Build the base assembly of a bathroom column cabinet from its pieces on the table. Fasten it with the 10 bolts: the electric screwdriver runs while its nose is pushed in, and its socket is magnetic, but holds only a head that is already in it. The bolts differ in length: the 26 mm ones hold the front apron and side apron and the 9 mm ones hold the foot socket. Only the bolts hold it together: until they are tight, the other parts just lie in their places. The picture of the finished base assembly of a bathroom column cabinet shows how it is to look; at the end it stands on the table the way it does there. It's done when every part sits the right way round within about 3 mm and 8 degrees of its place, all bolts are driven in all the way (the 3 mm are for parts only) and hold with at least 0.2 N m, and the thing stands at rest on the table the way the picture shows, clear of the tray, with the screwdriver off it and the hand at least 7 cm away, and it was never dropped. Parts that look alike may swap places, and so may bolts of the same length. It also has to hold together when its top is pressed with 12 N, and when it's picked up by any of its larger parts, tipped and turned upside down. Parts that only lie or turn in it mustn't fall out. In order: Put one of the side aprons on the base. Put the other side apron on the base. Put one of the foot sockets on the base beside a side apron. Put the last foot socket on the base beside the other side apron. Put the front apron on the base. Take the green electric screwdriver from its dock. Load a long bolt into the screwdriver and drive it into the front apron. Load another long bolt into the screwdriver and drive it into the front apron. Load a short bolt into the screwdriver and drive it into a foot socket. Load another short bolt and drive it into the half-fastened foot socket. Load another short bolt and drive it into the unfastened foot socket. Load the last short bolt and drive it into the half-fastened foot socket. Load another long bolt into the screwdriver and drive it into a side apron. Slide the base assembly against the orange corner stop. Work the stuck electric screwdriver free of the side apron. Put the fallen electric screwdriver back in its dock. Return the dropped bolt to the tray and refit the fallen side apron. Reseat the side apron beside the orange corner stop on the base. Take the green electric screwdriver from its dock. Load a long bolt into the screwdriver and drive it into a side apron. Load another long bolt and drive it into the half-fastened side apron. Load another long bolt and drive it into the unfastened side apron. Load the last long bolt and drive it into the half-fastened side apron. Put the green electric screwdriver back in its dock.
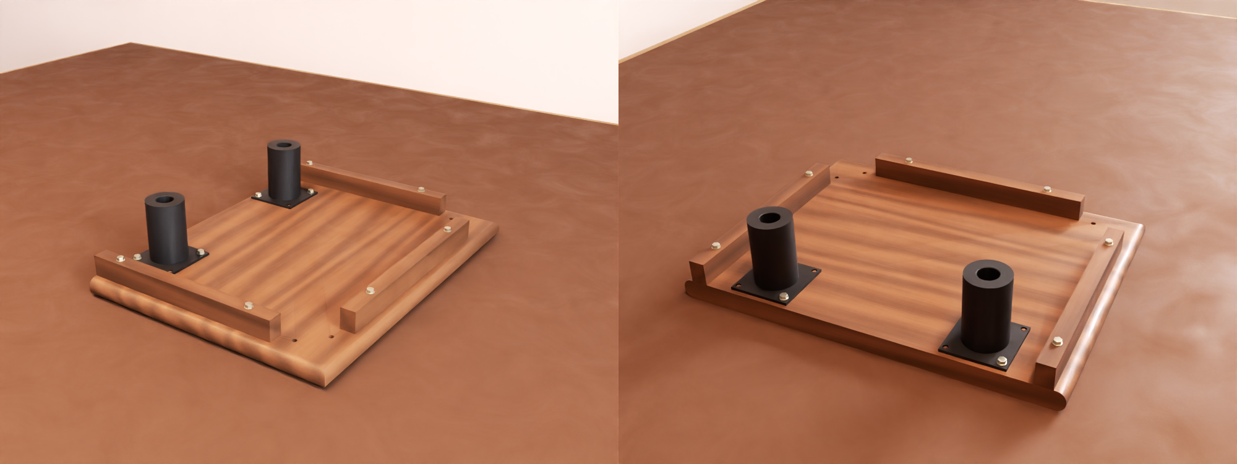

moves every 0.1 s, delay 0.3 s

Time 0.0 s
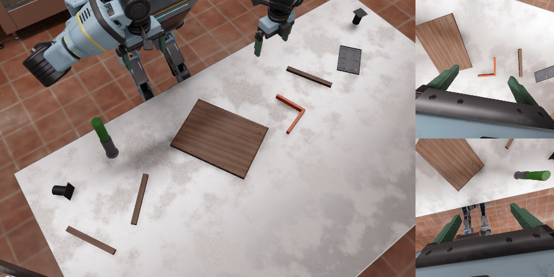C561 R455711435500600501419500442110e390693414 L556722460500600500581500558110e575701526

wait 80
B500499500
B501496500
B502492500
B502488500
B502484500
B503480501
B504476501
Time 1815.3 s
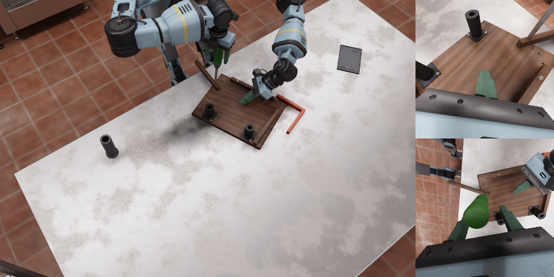C561 R511751473499600502587502451066e440697444 L536794453429567478495526596000e586739539

hold
hold
hold
hold
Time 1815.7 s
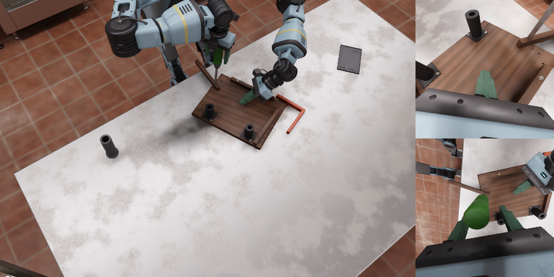C561 R511751473499600502588502452066e440697444 L536794453429567478495526596000e586739539

hold
hold
hold
hold
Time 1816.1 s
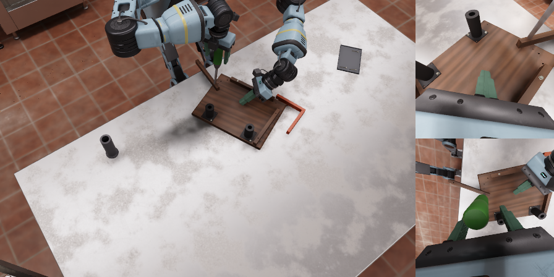C561 R511751473499600502588502452066e440697444 L536794453429567478495526596000e586739539

hold
hold
hold
hold
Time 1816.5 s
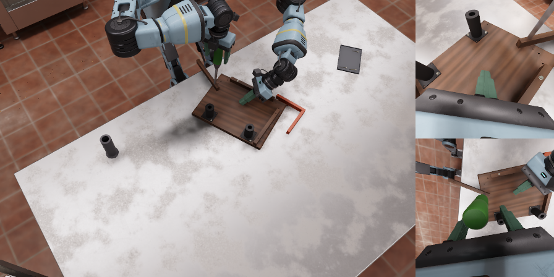C561 R511751473499600502588502452066e440697444 L536794453429567478495526596000e586739539

hold
hold
hold
hold
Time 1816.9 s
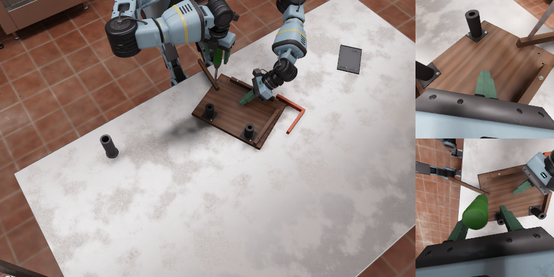C561 R511751473499600502588502452066e440697444 L536794453429567478495526596000e586739539

hold
hold
hold
hold
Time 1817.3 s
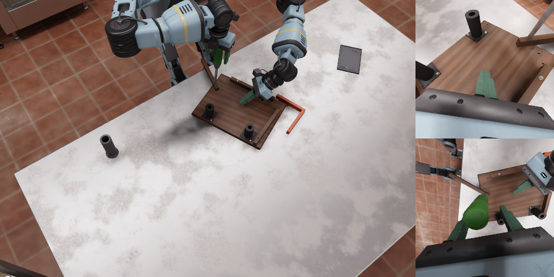C561 R511751473499600502588502452066e440697444 L536794453429567478494526596000e586739539

hold
hold
hold
hold
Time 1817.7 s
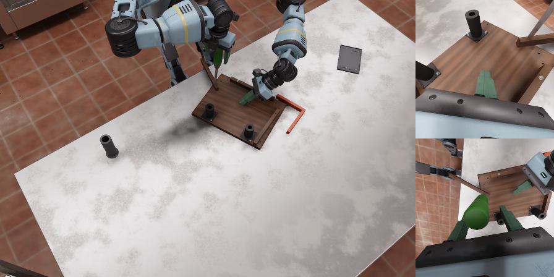C561 R511751473499600502588502452066e440697444 L536794453429567478494526596000e586739539

hold
hold
hold
hold
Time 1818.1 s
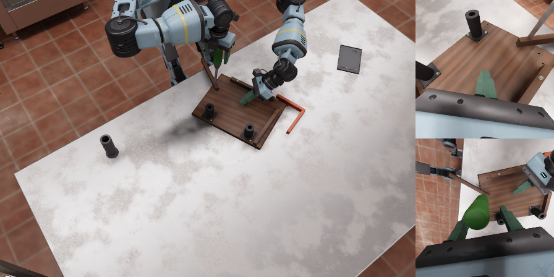C561 R511751473499600502588502452066e440697444 L536794453429567478494526596000e586739539

hold
hold
hold
hold
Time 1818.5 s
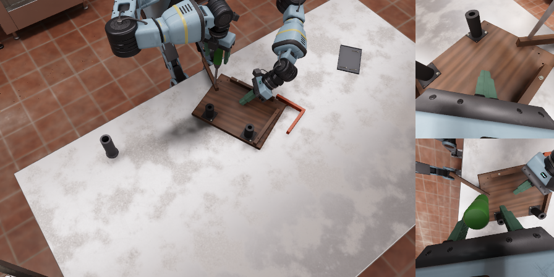C561 R511751473499600502588502452066e440697444 L536794453429567478494526596000e586739539

hold
hold
hold
hold
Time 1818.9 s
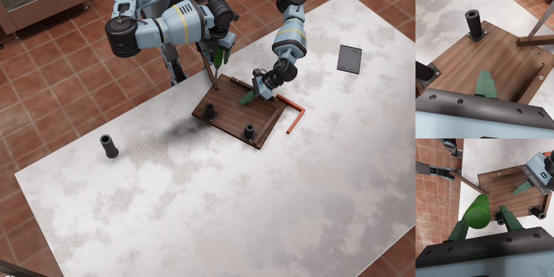C561 R511751473499600502588502452066e440697444 L536794453429567478494526596000e586739539

hold
hold
hold
hold
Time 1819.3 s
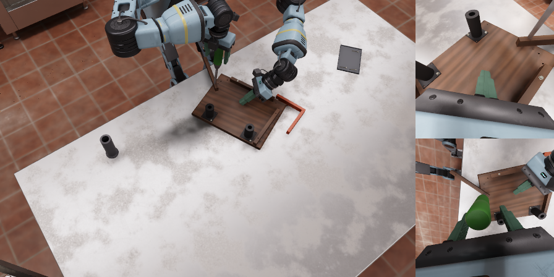C561 R511751473499600502588502452066e440697444 L536794453429567478494526596000e586739539

hold
hold
hold
hold
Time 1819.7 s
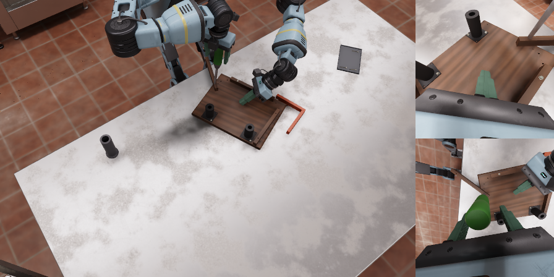C561 R511751473499600502588502452066e440697444 L536794453429567478494526596000e586739539

hold
hold
hold
R502501502
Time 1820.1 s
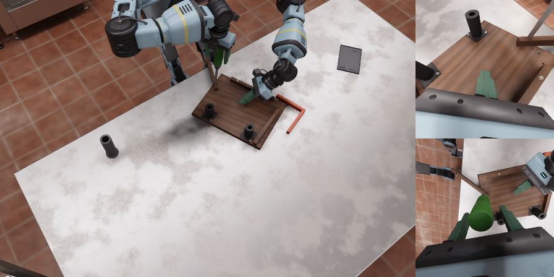C561 R511751473499600502588502452066e440697444 L536794453429567478494526596000e586739539

R502501506
R503500509
R504500509
R503501506500487500500
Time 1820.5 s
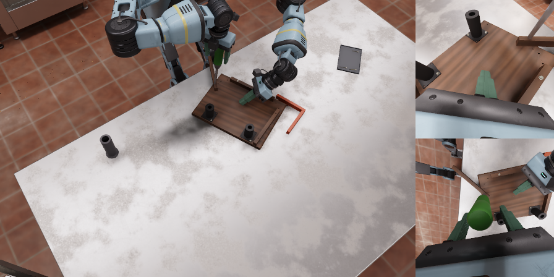C561 R512751474499600502588502452066e441697444 L536794453429567478494526596000e586739539

R501502501500470500500
R500502498500461500500
R501501498500458500500
R501501498500458500500e500502500
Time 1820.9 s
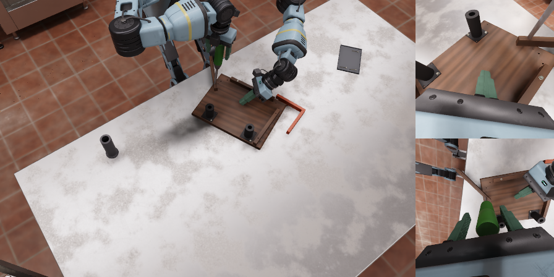C561 R512751477499600502594502465066e443697444 L536794453429567478494526596000e586739538

R500501498501458500500 Le498506499
R500501499501458500500e499503499
R500502499500458500500
R502499498500458499500
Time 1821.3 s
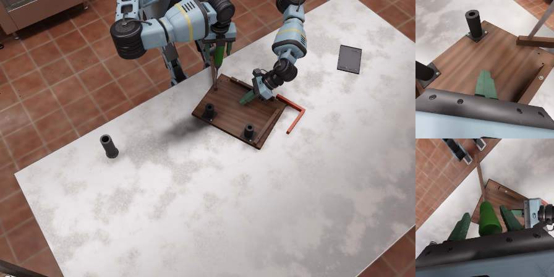C561 R512750477499600501596501528066e443699444 L536794453429567478495526596000e585739538

R501502498500458500500
R501501498500458500500
R501501498500458501500e501501500
R501501498500458501500
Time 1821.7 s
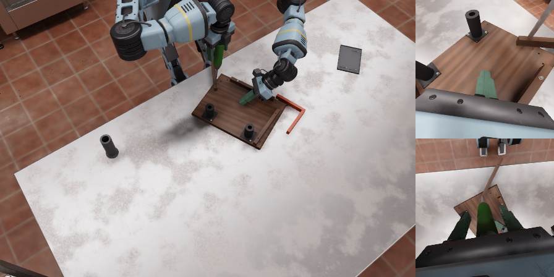C561 R512751477499600501560500580066e443701444 L536794453429567478494526596000e586740539

R501501498500458500500
R500502499501458500500
R501500498501459500500
R501501498500471500500
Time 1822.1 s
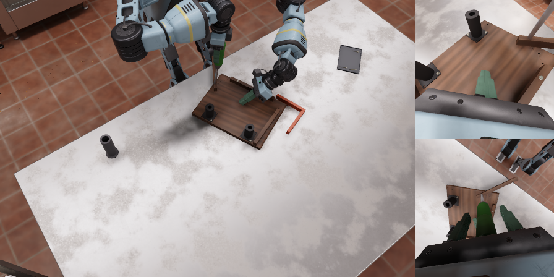C561 R512751477498600500499500600066e444702444 L536794453429567478495526596000e586739538

hold
R501501498500498500500
hold
hold
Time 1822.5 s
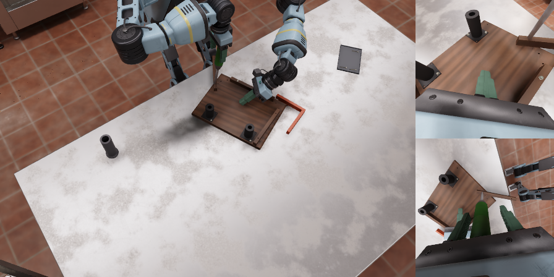C561 R512751477499600500452500587066e444704444 L536794453429567478494526596000e586739538

hold
hold
hold
hold
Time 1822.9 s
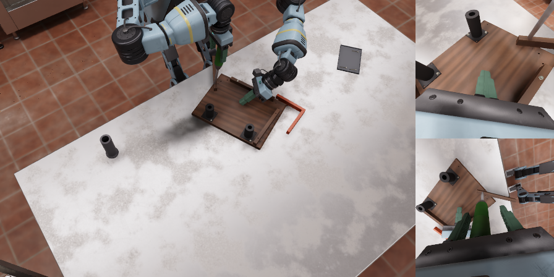C561 R512751477499600500451500587066e444704444 L536794453429567478494526596000e586739538

hold
hold
hold
hold
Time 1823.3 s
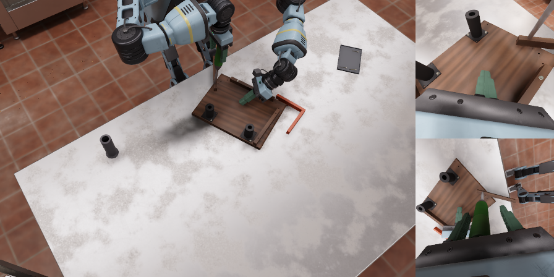C561 R512751477499600500451500587066e444704444 L536794453429567478494526596000e586739538

hold
hold
hold
hold
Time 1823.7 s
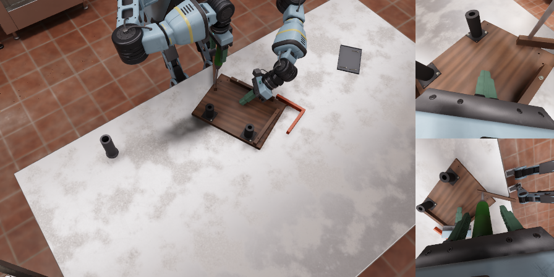C561 R512751477499600500451500587066e444704444 L536794453429567478494526596000e586739538

hold
hold
hold
hold
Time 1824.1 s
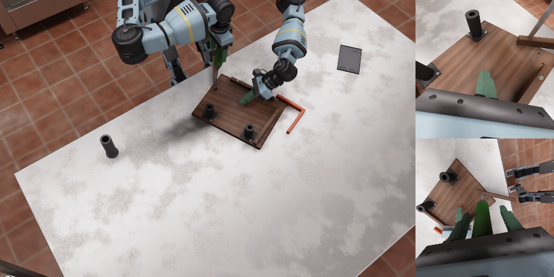C561 R512751477499600500451500587066e444704444 L536794453429567478494526596000e586739538

hold
hold
hold
hold
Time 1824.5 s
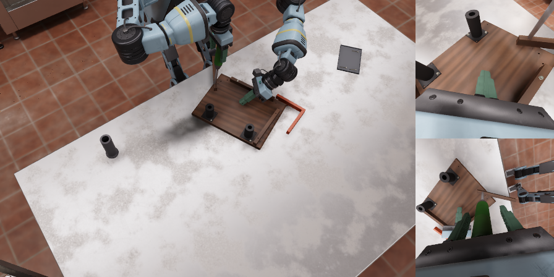C561 R512751477499600500451500587066e444704444 L536794453429567478494526596000e586739538

hold
hold
hold
hold
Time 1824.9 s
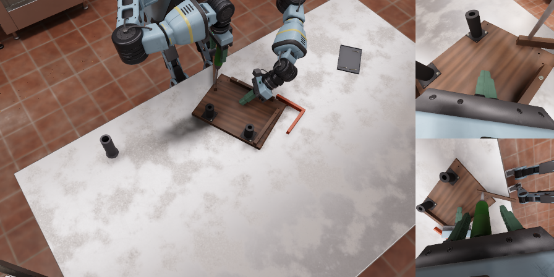C561 R512751477499600500451500587066e444704444 L536794453429567478494526596000e586739538

hold
hold
hold
hold
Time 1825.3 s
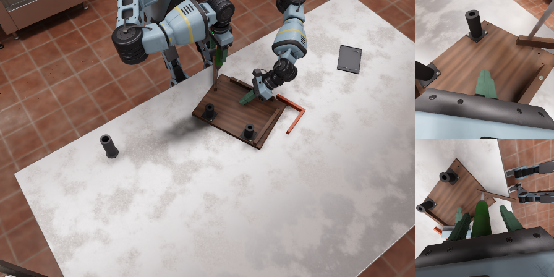C561 R512751477499600500451500587066e444704444 L536794453429567478494526596000e586739538

hold
hold
hold
hold
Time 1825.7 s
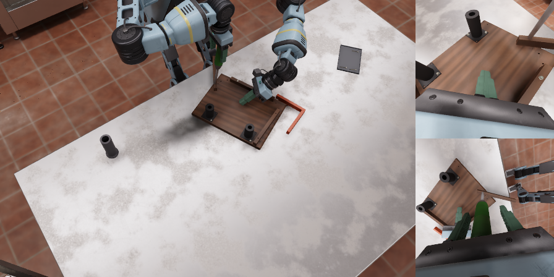C561 R512751477499600500451500587066e444704444 L536794453429567478494526596000e586739538

hold
hold
hold
hold
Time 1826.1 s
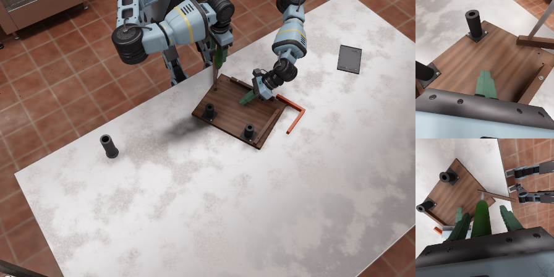C561 R512751477499600500451500587066e444704444 L536794453429567478494526596000e586739538

hold
hold
hold
hold
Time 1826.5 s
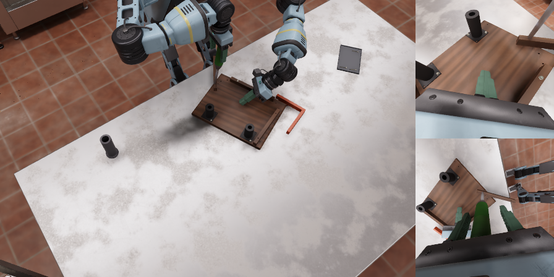C561 R512751477499600500451500587066e444704444 L536794453429567478494526596000e586739538

hold
hold
hold
hold
